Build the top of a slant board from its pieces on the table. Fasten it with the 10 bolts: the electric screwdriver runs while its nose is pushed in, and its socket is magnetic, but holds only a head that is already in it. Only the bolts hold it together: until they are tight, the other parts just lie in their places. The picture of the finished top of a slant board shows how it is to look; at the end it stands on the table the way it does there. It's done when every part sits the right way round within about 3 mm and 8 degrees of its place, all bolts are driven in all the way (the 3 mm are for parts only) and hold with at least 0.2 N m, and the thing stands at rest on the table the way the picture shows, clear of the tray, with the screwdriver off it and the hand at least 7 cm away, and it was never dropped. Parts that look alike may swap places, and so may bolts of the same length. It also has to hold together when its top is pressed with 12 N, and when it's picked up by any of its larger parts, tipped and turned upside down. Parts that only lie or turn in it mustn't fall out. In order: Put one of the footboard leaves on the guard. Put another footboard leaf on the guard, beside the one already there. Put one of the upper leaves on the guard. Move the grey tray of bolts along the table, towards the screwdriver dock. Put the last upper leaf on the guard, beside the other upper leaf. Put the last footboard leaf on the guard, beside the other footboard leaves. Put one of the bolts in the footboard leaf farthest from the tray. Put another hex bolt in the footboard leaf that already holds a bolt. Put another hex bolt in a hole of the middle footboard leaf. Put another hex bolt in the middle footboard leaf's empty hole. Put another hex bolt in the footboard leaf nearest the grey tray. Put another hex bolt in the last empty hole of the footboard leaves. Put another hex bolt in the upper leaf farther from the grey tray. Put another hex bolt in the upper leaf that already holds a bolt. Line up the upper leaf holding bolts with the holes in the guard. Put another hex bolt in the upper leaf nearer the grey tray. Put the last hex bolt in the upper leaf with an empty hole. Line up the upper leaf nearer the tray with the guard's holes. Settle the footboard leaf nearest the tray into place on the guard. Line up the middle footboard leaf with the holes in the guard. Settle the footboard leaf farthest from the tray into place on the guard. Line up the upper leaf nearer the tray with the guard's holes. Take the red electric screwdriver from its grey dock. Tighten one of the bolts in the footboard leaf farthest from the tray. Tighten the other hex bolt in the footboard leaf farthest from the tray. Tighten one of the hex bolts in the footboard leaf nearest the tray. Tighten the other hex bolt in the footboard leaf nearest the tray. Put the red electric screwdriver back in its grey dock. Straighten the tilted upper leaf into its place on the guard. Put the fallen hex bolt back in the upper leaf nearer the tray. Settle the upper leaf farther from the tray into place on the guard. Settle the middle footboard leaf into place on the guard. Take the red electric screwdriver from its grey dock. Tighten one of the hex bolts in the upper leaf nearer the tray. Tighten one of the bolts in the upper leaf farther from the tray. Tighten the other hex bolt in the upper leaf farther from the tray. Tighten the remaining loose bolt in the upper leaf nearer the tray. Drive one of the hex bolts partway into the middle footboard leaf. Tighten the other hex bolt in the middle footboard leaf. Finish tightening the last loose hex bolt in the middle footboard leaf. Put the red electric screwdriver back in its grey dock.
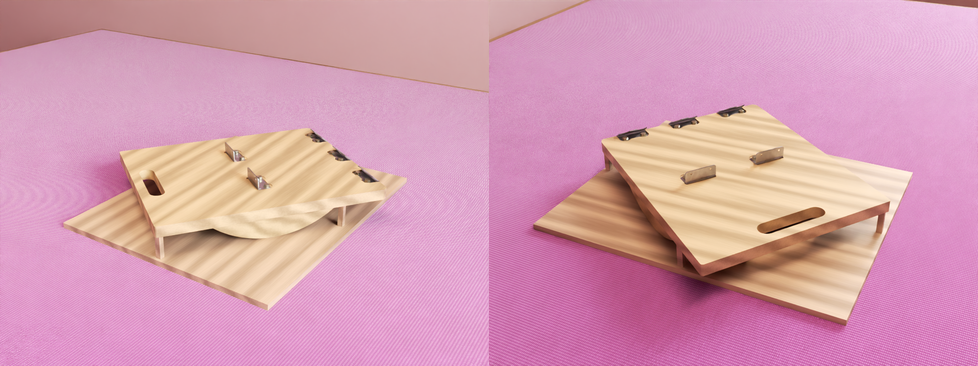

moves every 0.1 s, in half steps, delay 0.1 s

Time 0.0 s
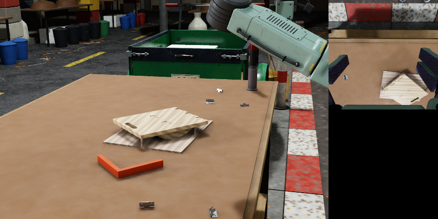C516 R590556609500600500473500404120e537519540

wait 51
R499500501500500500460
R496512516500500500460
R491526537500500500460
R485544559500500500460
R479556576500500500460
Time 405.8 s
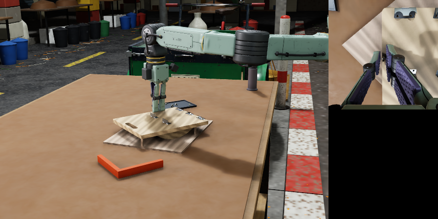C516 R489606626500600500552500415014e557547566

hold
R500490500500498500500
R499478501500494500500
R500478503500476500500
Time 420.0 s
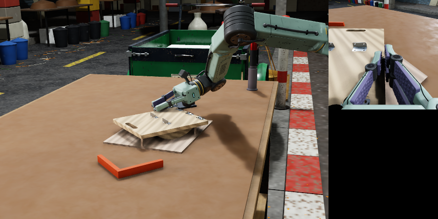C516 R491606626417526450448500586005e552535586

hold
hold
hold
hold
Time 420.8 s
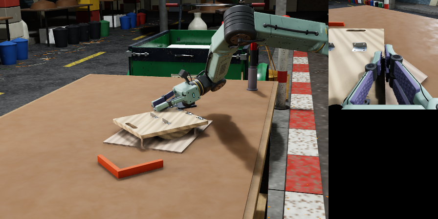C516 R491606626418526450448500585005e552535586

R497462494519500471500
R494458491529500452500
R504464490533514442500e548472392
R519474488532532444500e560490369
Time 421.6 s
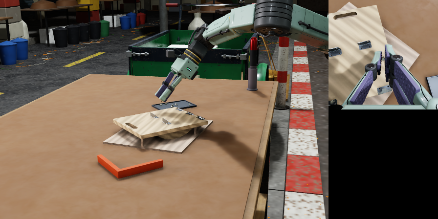C516 R496596622441580487476498597005e571525551

R541502482510562453500
R541504485505562453500e515540472
R540504489501562452500
R538506491496558453500
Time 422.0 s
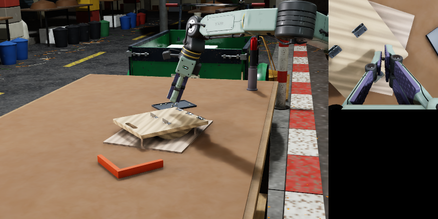C516 R505596618470594514519492598005e579529539

R535510493493552459500
R530520496491542467500
R518530496493526479500
R509534497496512490500
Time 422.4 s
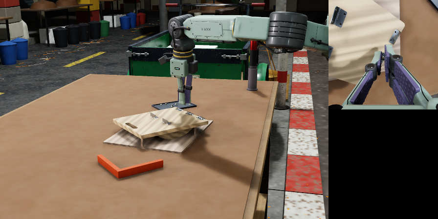C516 R512598617504599515550485585005e574535543

R501522499
R500508500
hold
hold
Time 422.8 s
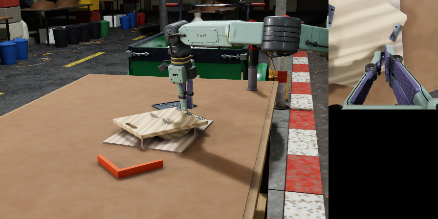C516 R513602616509599513554485583005e572537545

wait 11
R500504500
R500508500
R500510500
R500506500
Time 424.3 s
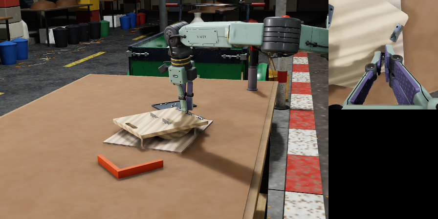C516 R513604616509599513554485583005e572537545

R500504500
R500504500
hold
R500502500
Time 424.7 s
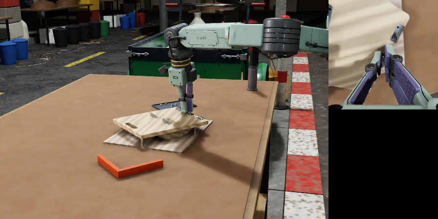C516 R513604616509599513554485583005e572538545

R499502501
R497502503
R499502501
R501502499
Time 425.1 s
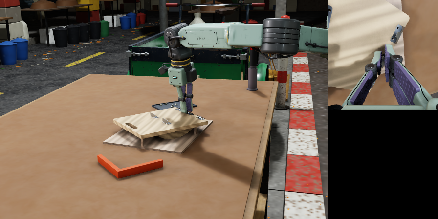C516 R513605616509599513554485583005e571538545

R501500499
R499500501
R499500499
R500500497
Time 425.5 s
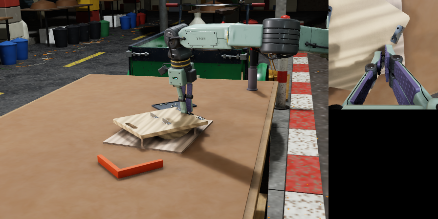C516 R513605617509599513554485583005e571538545

hold
R500500500
hold
R499502499
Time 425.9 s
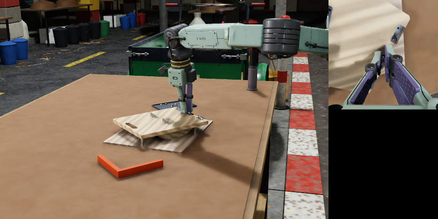C516 R513605616509599513554484583005e572538545

R500502497
R501502496
hold
R501502499
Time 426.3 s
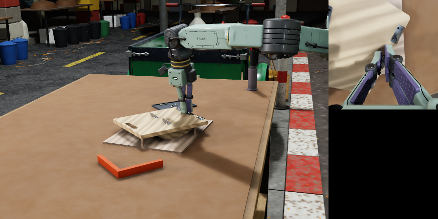C516 R513605616508599513554484583005e572538545

R501502501
hold
R500502503
hold
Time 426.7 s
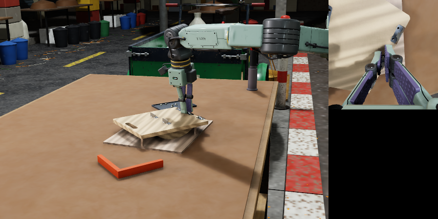C516 R513605616509599513554485583005e571538545

R499500501
R499502499
hold
hold
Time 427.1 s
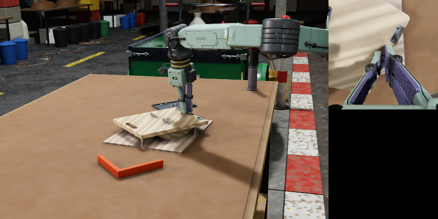C516 R513605617509599513554484583005e571538545

hold
hold
hold
hold
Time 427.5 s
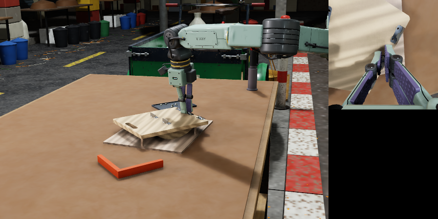C516 R513605617509599513554484583005e571538545

hold
hold
hold
hold
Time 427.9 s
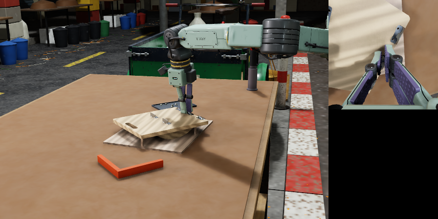C516 R513605616509599513554484583005e571538545

hold
R500500500
R500498500
hold
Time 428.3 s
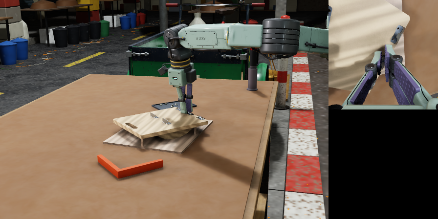C516 R513605616509599513554484583005e571538545

R500498500500500500514
R500500500500500500503
hold
hold
